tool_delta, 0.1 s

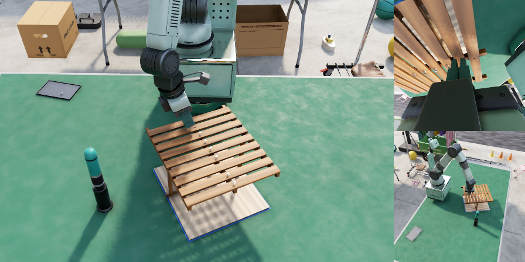R -25 712 803, 29 95 10, -30 0 95, 6. Camera 910, 0 68 73, 100 0 0

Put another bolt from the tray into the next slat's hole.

R500499503501500500494
